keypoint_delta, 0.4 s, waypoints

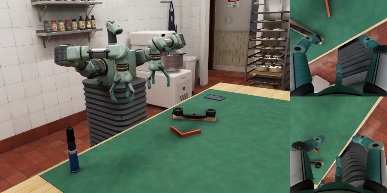R -125 401 1261, 0 100 0, -73 0 69, 80, tips 0 -48 147, 41 24 146, -42 24 146. L 53 396 1504, 0 100 0, -69 0 -73, 118, tips 0 67 147, 58 -34 147, -58 -33 147. Base. Camera 671, -1 30 95, 100 5 0

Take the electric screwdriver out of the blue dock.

R499500499504501497498501504t500500500i500500500m500500500 L499500499501500501501500501t500500500i500500500m500500500 B500400498
